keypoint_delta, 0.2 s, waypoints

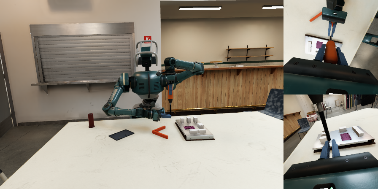R 182 368 1128, 98 17 6, 7 0 -100, 9. L 190 196 1129, 0 100 1, -1 -1 100, 34. Base. Camera 467, -1 18 98, 100 4 0

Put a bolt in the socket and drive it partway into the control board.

R494500500500500504500500495 L510485498499500465498500532 B500500500
